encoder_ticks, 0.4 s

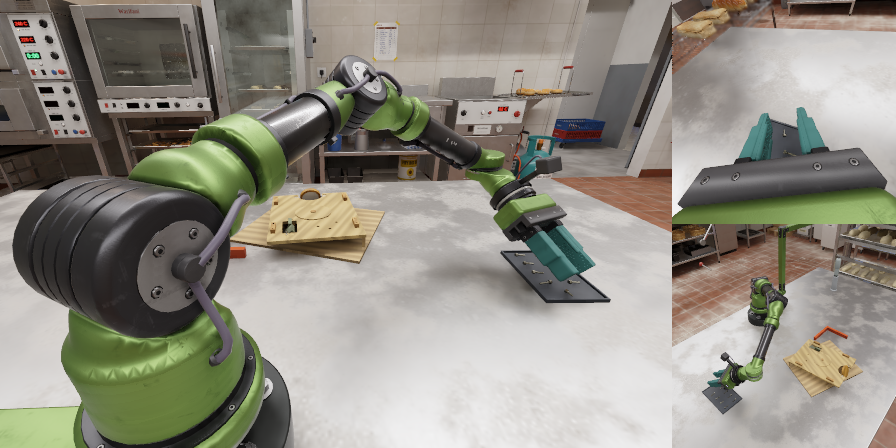R joints 27 72 -43 60 -42 88 -96, 210 -487 52, -78 -35 -52, -43 90 4, 36. Camera -174 -122 314, 90 -2 -43, -3 -100 -1
2357,2873,1563,2734,1570,3053,957,36

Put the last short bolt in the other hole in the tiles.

2344,2923,1542,2702,1548,3069,993,36
